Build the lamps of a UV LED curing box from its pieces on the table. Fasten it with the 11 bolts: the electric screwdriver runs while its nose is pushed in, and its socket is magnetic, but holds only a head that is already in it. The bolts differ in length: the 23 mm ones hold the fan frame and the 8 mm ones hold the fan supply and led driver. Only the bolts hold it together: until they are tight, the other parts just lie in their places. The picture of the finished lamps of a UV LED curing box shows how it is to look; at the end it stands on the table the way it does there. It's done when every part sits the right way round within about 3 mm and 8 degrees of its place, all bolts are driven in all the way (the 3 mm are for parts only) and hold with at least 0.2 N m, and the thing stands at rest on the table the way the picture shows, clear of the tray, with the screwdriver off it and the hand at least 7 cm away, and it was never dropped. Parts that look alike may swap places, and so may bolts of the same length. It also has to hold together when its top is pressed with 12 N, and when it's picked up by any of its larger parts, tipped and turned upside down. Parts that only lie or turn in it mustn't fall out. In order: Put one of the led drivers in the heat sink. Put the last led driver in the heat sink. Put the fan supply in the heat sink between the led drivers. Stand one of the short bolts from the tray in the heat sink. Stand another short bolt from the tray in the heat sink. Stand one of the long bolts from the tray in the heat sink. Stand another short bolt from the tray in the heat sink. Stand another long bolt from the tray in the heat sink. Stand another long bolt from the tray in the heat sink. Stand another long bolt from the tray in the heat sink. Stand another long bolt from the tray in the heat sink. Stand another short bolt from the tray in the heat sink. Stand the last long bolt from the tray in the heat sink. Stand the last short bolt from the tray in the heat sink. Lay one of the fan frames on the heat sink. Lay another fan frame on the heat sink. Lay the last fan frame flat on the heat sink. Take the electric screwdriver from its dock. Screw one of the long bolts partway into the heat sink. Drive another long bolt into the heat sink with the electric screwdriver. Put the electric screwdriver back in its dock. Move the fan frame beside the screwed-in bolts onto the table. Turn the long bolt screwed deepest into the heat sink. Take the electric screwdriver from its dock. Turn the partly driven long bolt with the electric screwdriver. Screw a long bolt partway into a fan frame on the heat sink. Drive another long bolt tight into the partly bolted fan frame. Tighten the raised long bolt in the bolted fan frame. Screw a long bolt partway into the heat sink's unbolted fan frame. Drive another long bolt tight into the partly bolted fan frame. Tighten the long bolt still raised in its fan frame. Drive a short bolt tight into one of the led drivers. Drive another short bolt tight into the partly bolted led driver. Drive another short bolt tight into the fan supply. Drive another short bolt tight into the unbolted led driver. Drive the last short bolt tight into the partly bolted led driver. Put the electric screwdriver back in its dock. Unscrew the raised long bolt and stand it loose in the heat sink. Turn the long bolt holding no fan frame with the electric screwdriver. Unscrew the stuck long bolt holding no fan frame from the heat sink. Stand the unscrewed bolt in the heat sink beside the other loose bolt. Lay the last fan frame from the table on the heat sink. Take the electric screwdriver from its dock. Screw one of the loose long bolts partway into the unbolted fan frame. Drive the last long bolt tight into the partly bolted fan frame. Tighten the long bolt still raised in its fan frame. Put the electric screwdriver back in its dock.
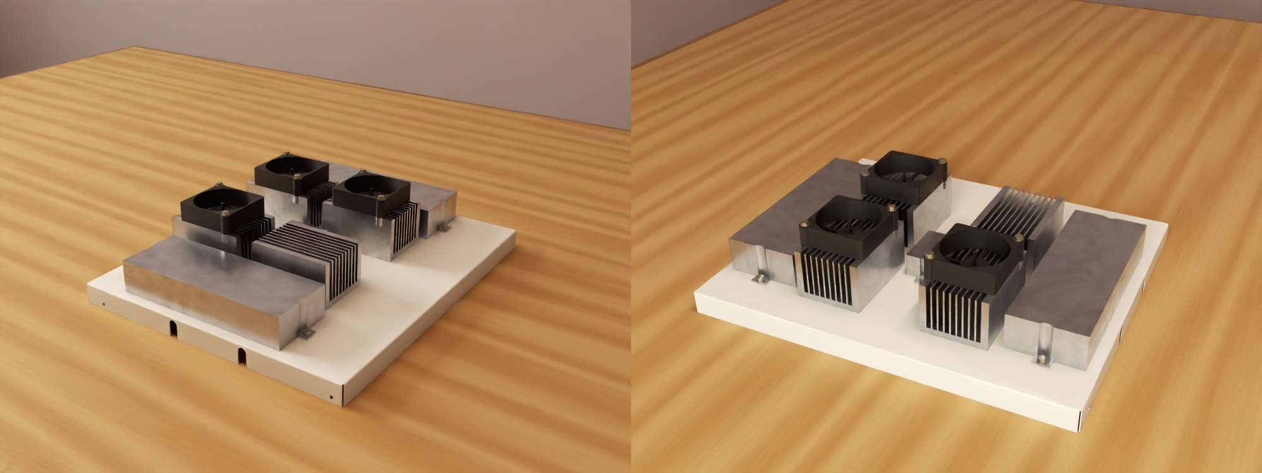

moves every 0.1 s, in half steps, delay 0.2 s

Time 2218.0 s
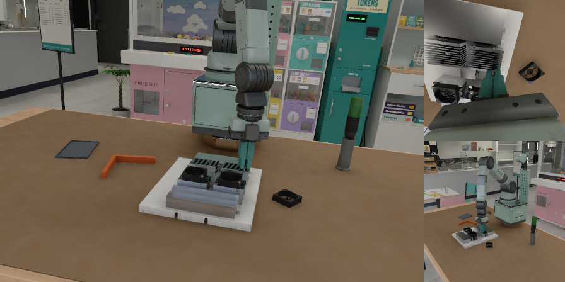C519 R526587457500600501595500531006e513452483

R497500499500396500500
R497500499500398500500
R497500499500398500500
R497500499500398500500
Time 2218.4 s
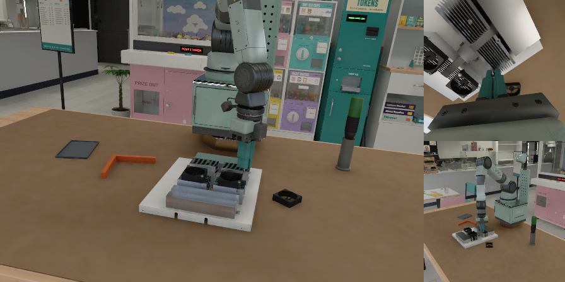C519 R526587456500600500549500587006e505453483

R497500499498398501500
R497500499498396501500
R497500499498396501500
R497500499501398502500
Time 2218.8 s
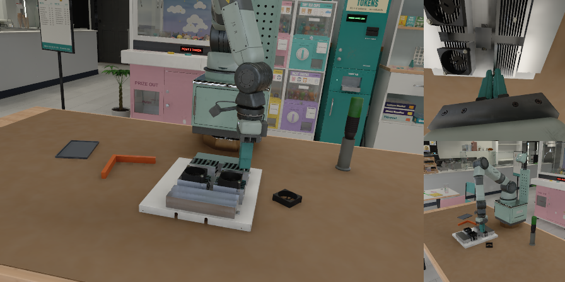C519 R526587456500600500479500598006e498456482

R497500499501398502500
R497502499500396500500
R497502499498398501500
R498502501498400501500e466520499
